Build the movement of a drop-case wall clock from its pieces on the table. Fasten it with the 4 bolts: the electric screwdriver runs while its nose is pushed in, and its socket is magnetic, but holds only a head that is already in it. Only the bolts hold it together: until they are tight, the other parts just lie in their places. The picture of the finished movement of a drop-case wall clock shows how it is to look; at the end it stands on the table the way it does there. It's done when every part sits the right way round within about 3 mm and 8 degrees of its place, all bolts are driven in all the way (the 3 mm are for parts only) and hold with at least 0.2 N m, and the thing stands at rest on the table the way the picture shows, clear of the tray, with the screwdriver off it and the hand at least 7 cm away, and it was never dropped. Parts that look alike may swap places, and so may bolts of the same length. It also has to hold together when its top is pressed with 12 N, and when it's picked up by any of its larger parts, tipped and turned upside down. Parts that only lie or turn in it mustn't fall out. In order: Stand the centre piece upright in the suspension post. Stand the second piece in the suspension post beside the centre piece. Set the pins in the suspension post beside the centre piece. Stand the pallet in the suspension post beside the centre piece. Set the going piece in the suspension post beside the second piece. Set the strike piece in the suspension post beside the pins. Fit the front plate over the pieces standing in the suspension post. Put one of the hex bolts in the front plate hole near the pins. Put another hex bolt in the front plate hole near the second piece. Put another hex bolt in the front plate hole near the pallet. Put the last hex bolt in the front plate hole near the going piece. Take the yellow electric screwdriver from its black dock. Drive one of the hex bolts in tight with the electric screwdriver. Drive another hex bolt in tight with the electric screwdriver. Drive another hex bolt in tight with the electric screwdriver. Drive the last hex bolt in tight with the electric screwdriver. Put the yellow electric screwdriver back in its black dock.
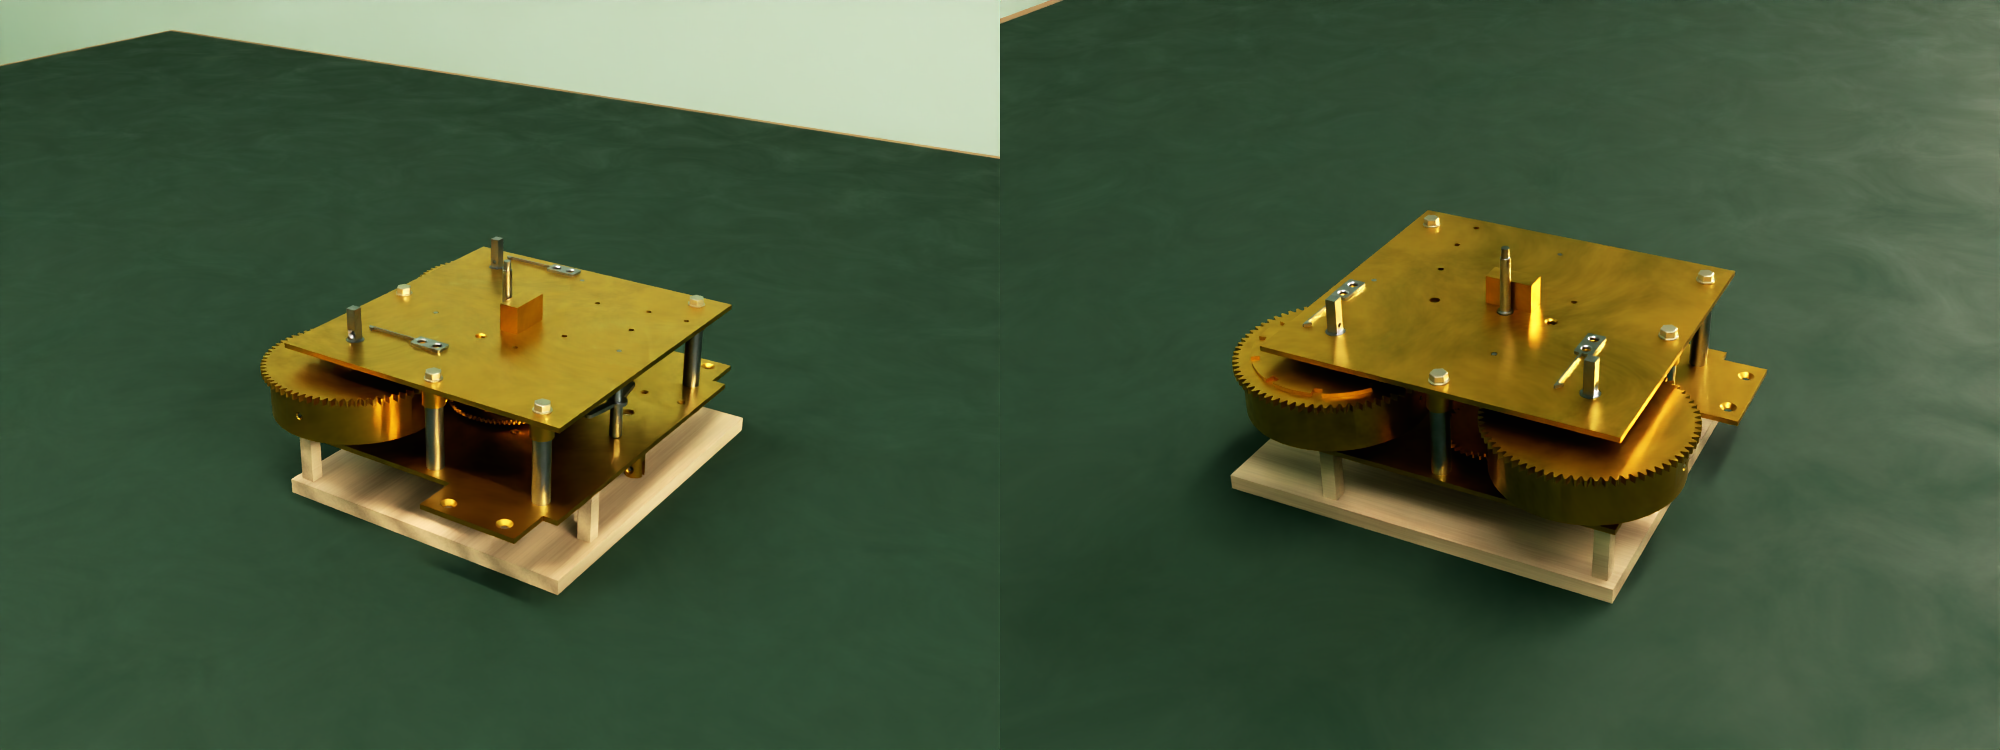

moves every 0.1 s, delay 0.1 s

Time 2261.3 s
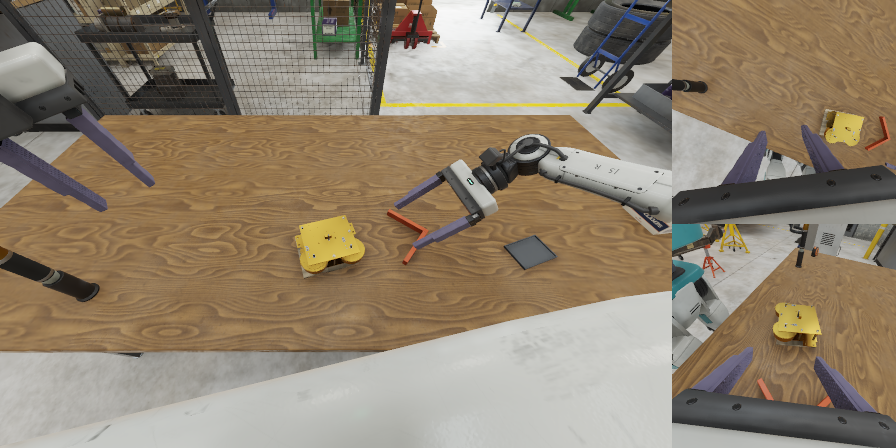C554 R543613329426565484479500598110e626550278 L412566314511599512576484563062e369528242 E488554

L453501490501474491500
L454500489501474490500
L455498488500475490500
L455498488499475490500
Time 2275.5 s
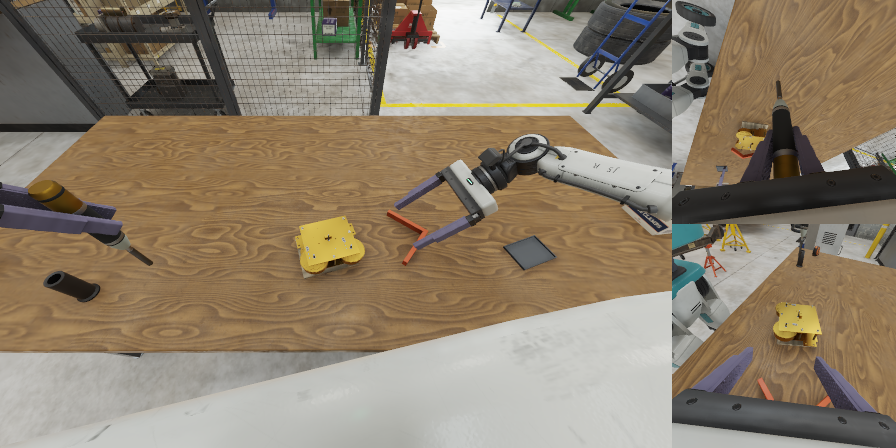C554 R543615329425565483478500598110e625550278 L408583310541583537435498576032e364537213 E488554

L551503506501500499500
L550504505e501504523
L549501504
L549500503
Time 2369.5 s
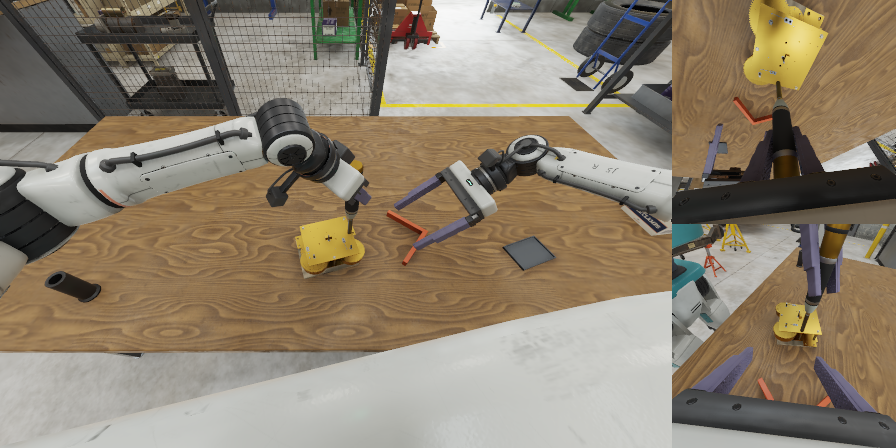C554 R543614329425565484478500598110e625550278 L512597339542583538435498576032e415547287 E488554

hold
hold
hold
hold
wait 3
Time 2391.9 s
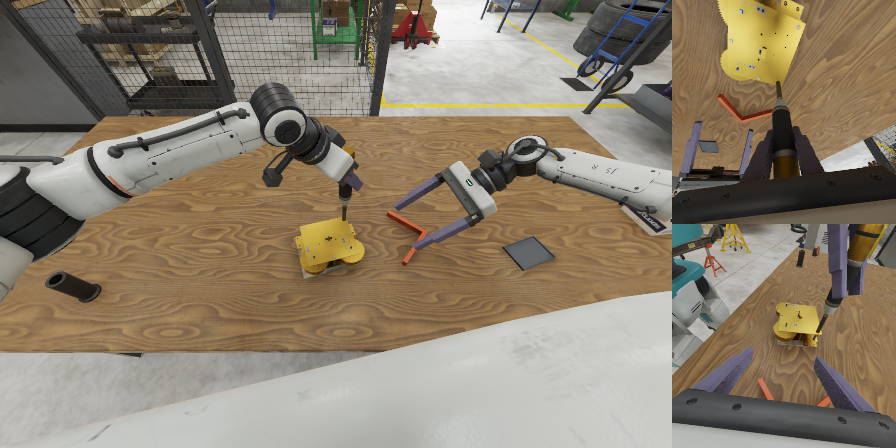C554 R543615329425565484478500598110e625550278 L508597350542583538435498576032e416547287 E488554

hold
hold
hold
hold
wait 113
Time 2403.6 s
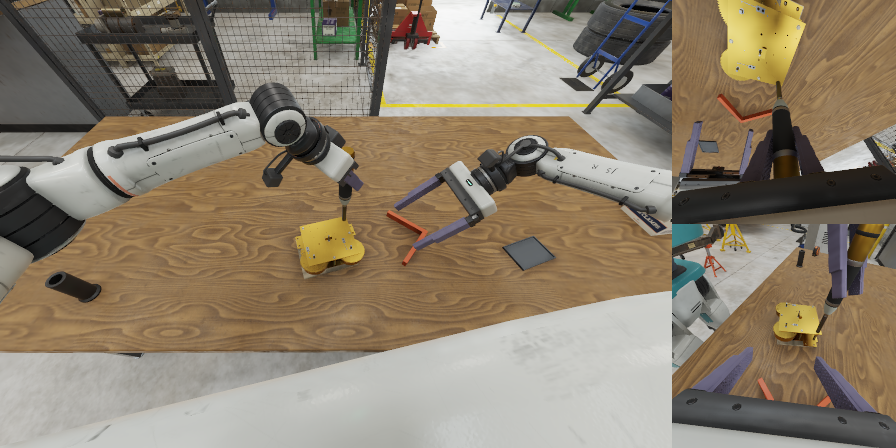C554 R543615329425565484478500598110e625550278 L508597350542583538435498576032e416547287 E488554

hold
hold
hold
hold
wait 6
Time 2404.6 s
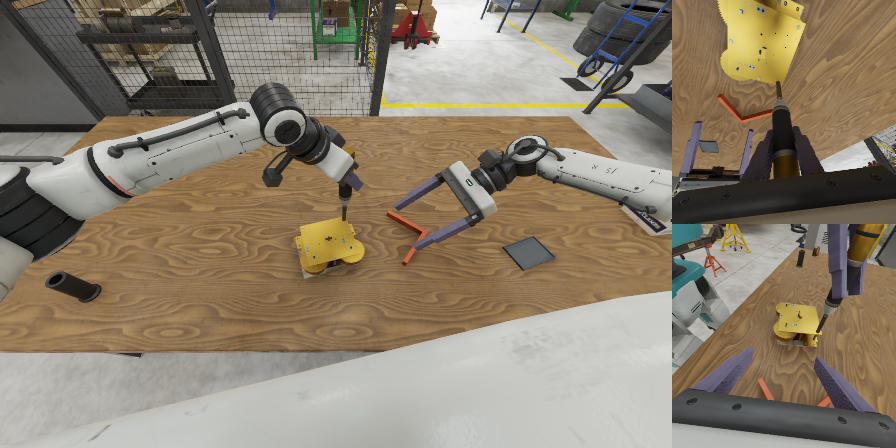C554 R543615329425565484478500598110e625550278 L508597350542583538435498576032e416547287 E488554

hold
hold
hold
hold
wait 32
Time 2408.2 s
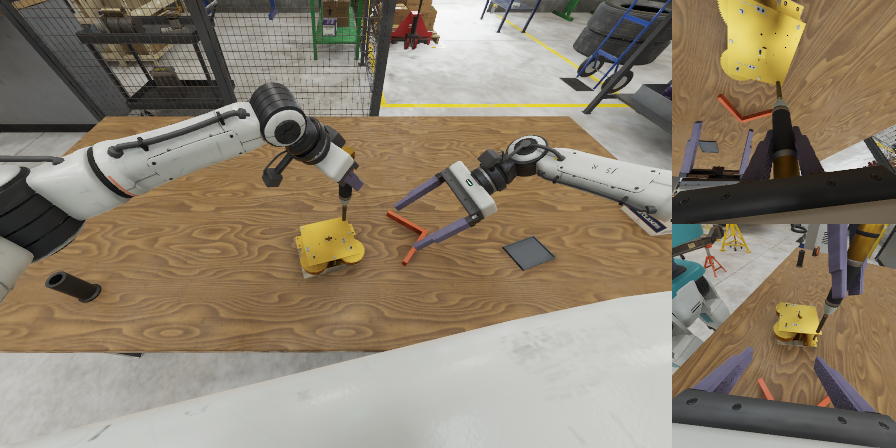C554 R543615329425565484478500598110e625550278 L508597350542583538435498576032e416547287 E488554

hold
hold
hold
hold
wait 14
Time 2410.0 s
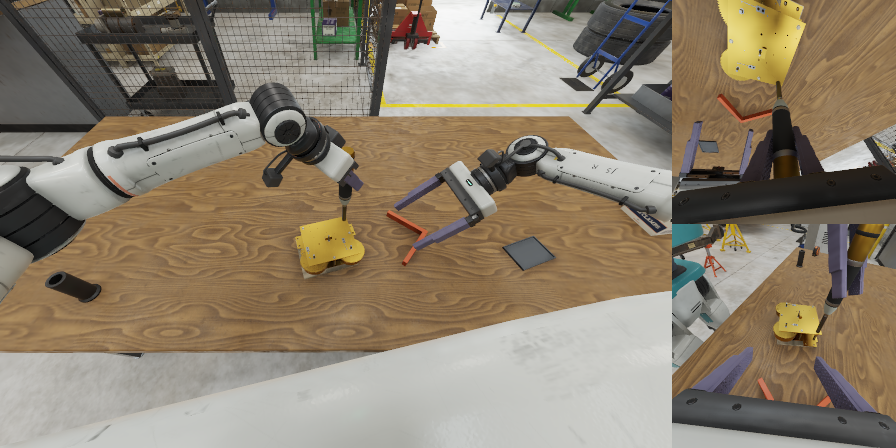C554 R543615329425565484478500598110e625550278 L508597350542583538435498576032e416547287 E488554

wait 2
L499504500
L499502500
L499499500
L499497500
L499494500
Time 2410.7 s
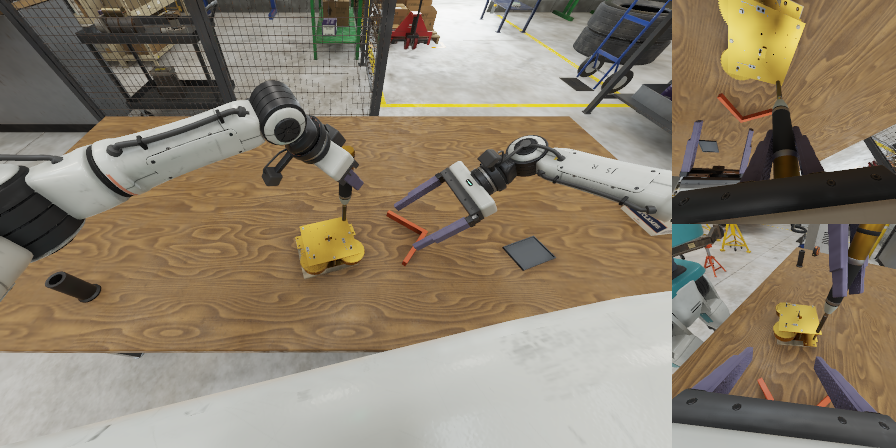C554 R543615329425565483478500598110e625550278 L508596350542583538435498576032e416547287 E488554

L500491500
L500490500
L499493499
L496497499
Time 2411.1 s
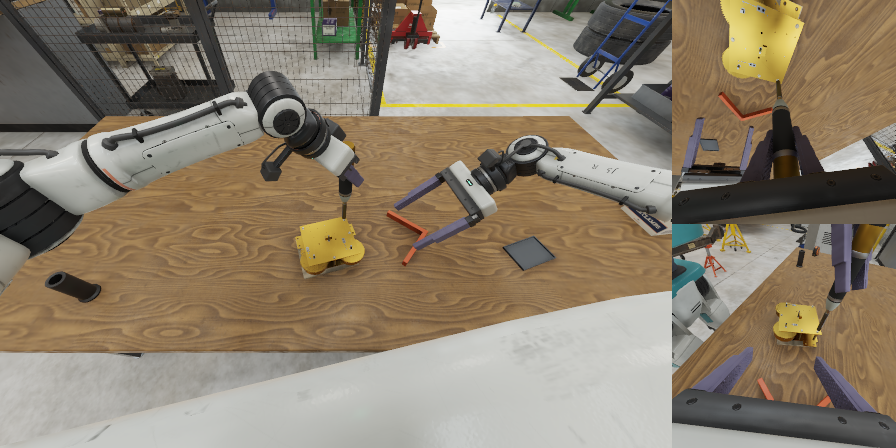C554 R543615329425565483478500598110e625550278 L508593350541583537435498576032e416545287 E488554

L491498497
L483498495
L476496493
L470494491e473496488
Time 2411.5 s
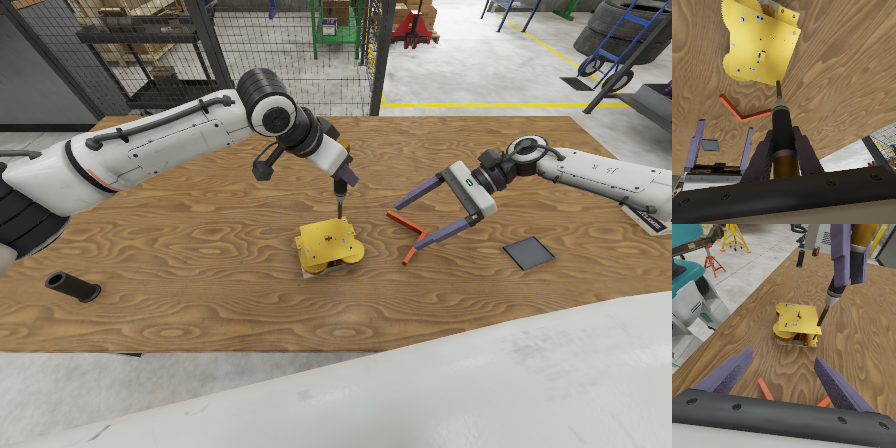C554 R543615329425565484478500598110e625550278 L503593349541583538435498576032e410546285 E488554

L467494489
L467495489
L469497490
L473500492
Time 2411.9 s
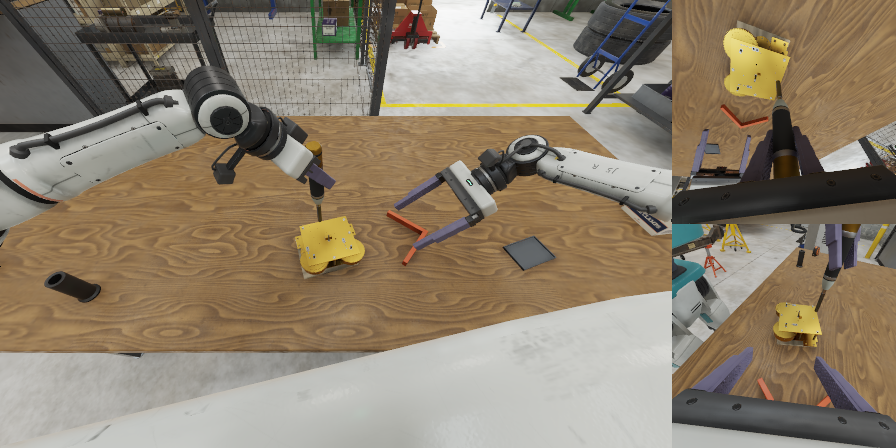C554 R543614329425565483478500598110e625550278 L489590344542583538435498576032e397545278 E488554

L479503494
L487504496
L493504499
L498503500
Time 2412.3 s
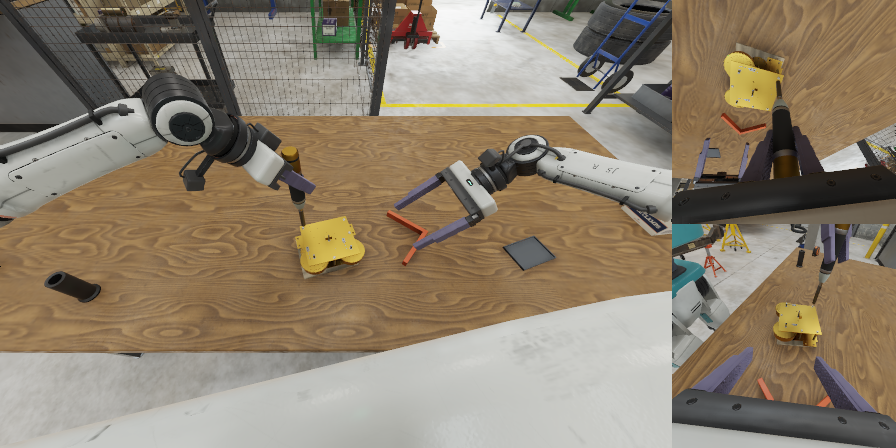C554 R543615329425565484478500598110e625550278 L481592342542583538435498576032e392546274 E488554

L499502500
L500502499
L500502500
L500503500
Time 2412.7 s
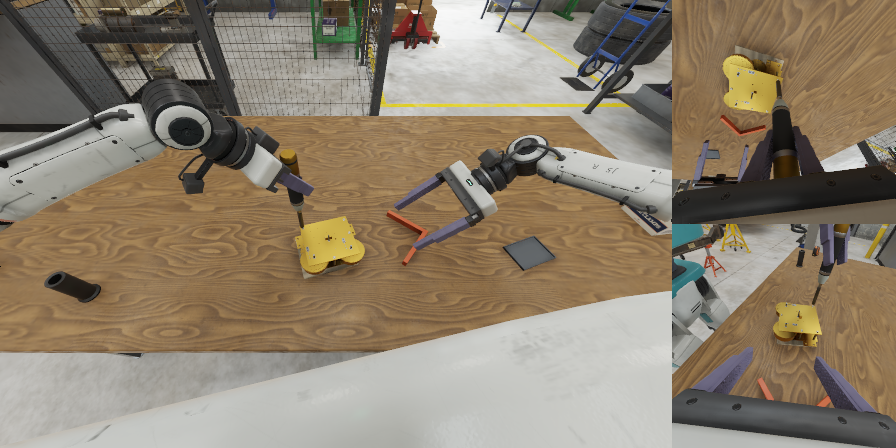C554 R543615329425565483478500598110e625550278 L480593342542583537435498576032e392547273 E488554

L500503500
L500503500
L499501499
L499501498
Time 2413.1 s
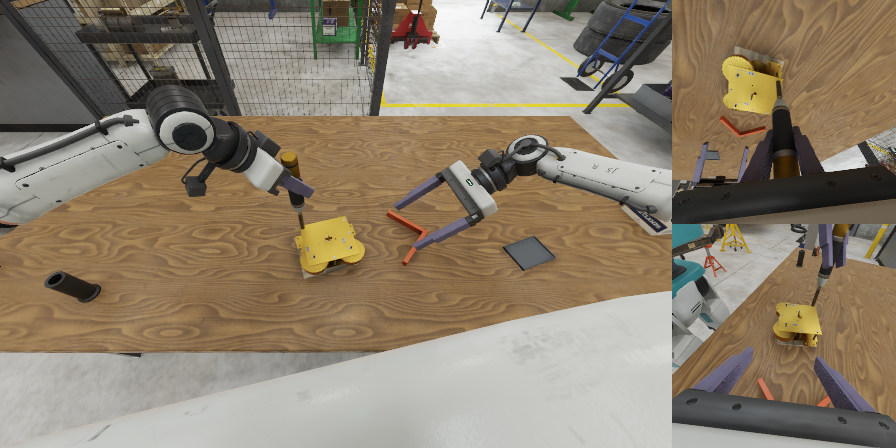C554 R543615329425565484478500598110e625550278 L481594342542583538435498576032e392547273 E488554

L499502498
hold
L499503499
L499505500
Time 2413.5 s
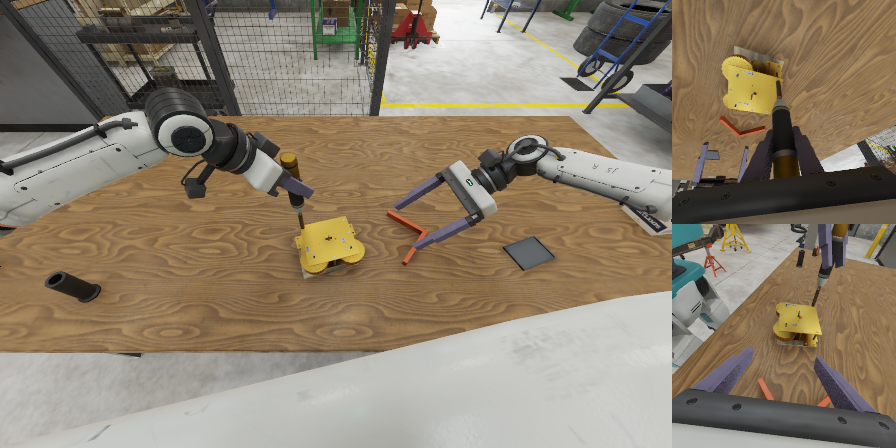C554 R543615329425565484478500598110e625550278 L480594342542582538435498576032e392548273 E488554

L500506500
L500507500
L499507499
L499506500
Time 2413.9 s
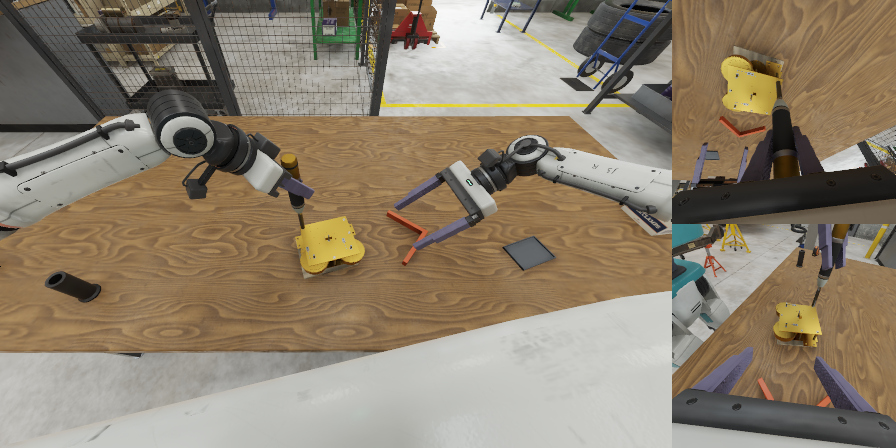C554 R543615329425565484478500598110e625550278 L480596342542583538435498576032e392548273 E488554

hold
hold
hold
L500505500
